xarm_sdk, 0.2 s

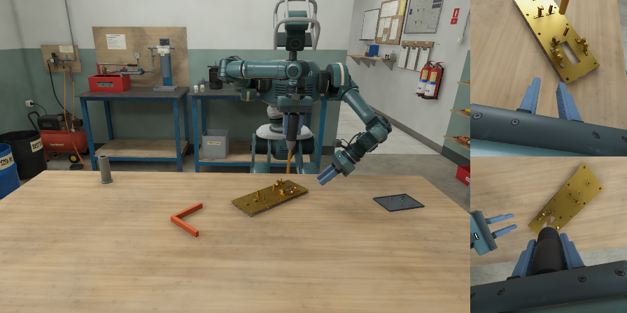R 536 -77 1031, -2 -2 -100, 5 -100 2, 37. L 534 47 842, -3 -69 -72, -100 5 0, 27. Base. Camera 1585 -283 1347, -93 1 -37, 0 100 0
right.set_servo_cartesian([535.8, -77.5, 1030.9, 179.0, 1.1, 2.9])
right.set_gripper_position(288)
left.set_servo_cartesian([534.3, 47.0, 842.3, 179.8, -43.7, -92.5])
left.set_gripper_position(212)
base.move(0.0, 0.0, 0.0)

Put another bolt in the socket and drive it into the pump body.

right.set_servo_cartesian([516.9, -45.5, 1050.9, 179.5, 0.7, 3.0])
right.set_gripper_position(210)
left.set_servo_cartesian([535.8, 100.0, 844.8, 179.9, -31.7, -87.1])
left.set_gripper_position(135)
base.move(0.0, -0.1, 0.0)
